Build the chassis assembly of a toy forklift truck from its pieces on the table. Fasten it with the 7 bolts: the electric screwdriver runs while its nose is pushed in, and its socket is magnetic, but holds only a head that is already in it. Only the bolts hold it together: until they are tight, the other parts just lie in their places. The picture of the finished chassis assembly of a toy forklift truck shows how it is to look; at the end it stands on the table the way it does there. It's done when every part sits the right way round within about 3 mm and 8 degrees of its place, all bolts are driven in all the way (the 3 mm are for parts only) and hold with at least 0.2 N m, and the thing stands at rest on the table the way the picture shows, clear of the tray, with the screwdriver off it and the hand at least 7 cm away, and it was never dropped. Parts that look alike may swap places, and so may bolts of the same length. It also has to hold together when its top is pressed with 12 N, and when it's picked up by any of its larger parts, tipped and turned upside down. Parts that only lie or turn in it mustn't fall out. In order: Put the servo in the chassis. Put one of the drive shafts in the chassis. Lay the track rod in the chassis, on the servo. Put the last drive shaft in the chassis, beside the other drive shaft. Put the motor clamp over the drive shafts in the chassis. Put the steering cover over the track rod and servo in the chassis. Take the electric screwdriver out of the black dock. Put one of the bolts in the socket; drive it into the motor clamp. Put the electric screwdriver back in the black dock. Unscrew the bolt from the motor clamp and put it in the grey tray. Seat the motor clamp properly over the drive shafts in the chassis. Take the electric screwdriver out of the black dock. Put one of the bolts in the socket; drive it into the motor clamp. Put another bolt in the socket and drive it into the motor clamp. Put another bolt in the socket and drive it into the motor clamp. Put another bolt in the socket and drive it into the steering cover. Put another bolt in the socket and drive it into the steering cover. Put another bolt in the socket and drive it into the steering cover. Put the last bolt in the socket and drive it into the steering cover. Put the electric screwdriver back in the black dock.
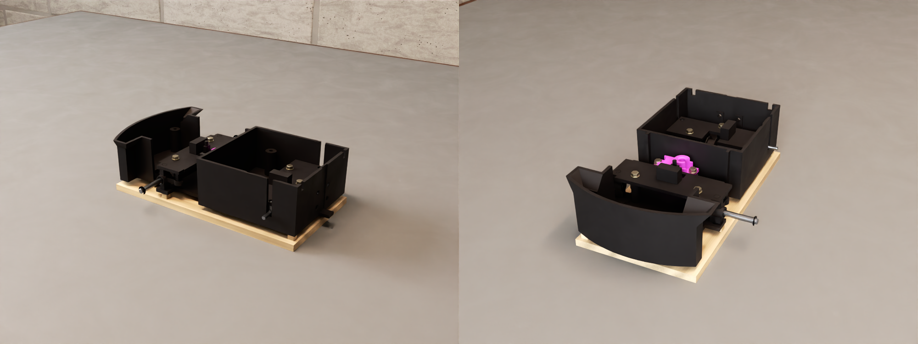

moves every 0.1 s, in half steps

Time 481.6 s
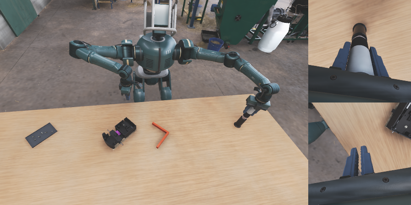C549 R462682412501600500491500400007e393614439 L657683392500600500593500464037e629629462

L501502502
hold
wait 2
L501502502500498500517
hold
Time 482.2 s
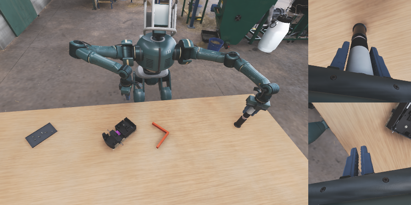C549 R462682412501600500491500400007e393614439 L658683393499600500594500465045e629629462

L500502500502500499500
hold
hold
hold
L501498502
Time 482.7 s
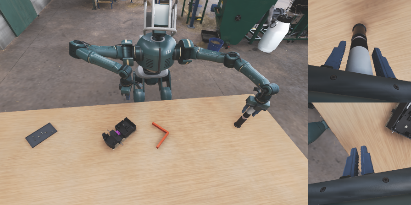C549 R462682412501600500491500400007e393614439 L657683392500600500593500464054e629629462

L500488500
L498474501
L499458498
L501446497
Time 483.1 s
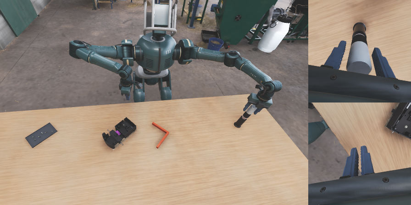C549 R462682412501600500491500400007e393614439 L657676392500600500594500465054e628627461

L499442498
L497442499
L497444499
L497446499
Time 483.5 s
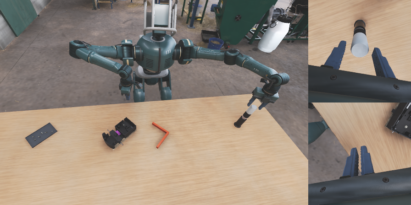C549 R462682412501600500491500400007e393614439 L657665392500600500593500465054e626622459

L499456498
L499470498
L500486500
hold
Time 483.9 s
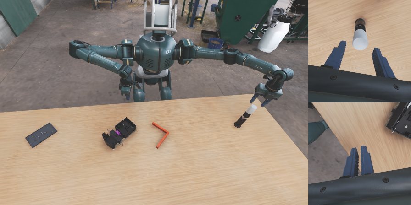C549 R462682412501600500491500400007e393614439 L657658392500600500593500464054e623620457

hold
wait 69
R502500499500502500500 L498498501500502500504
R512502494500514500500 L488492506500508500500
R524506490500526500500 L473486514500516500507
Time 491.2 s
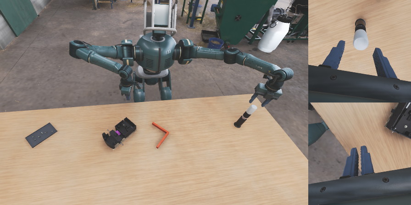C549 R463682411501600500486500401007e394614438 L656658392500600500593500462058e624619458

R529506487500532500500 L456478520500524500500
R533506485500536500500 L441474526500532500507e524482555
R534508483500538500500 L432472530500536500500
R534510483500536500503 L431476531501536502507
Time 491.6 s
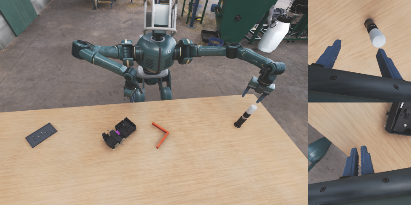C549 R469683408501600500464501407007e401611432 L646653397501600500584499446072e629616469

R535508484500536500500 L430480530501538502500
R533506485499538498500e537484481 L428486531501538502507
R533506485499536498500 L429490532501536502500
R534506483498536501500 L431492531501536502508
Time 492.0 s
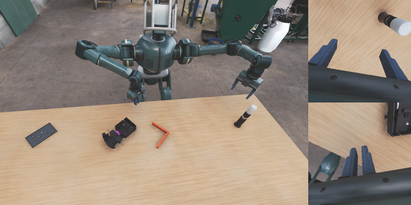C549 R477685405501600500440501420010e409608428 L631649404501600500566500425086e632616477

R535506484500536500500 L432496529501538502500
R533506485499536498500 L430500530501538502507
R532506483499536498500 L429506532501536502500
R532508483500536500504 L431512531501536502507
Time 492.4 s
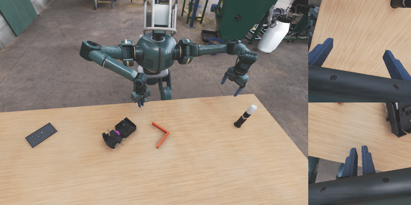C549 R485686401501600500418501442010e417606423 L614649412500600500539500408101e634617480

R535508484500536500500 L433516528500536500500e503500510
R535508484500536500500 L433520528500536500500
R533506485500538500500 L432524526501536502500
R533506485500538500500e540490491 L436526524501534502500
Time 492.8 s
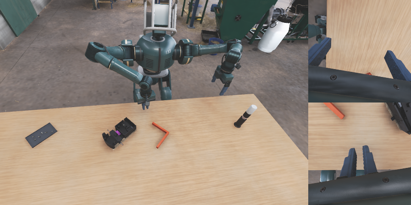C549 R492688397501600500406500467014e426605420 L599653418501600500513500401108e635618481

R533506485499536498500 L450520521501526502500
R534506483497536499500 L466514517501518502500
R532506483500536500503 L483506506
R533506485500536500500 L496502500500502500500
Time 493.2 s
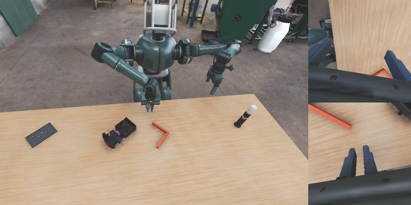C549 R499689394501600499400501494017e434604418 L592657421500600500499500400108e634618481

R533506485500536500496 L500500500
R534508487500536500500
R535508484500536500500
R535508484499536498500
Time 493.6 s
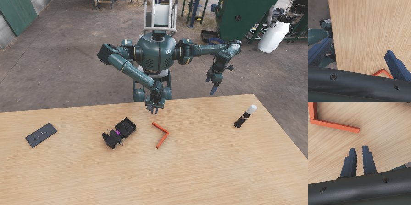C549 R506691391500600500402500518013e443605416 L591657421500600500499500400108e634618481

R535506484499536498500
R533506485500536500500
R530504484500532500500
R525504487500526500500
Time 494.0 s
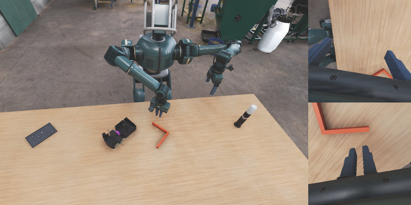C549 R514692387500600499411501546013e451606415 L592657421500600500499500400108e634618481

R512504494500516500500
R504502498
hold
hold
hold
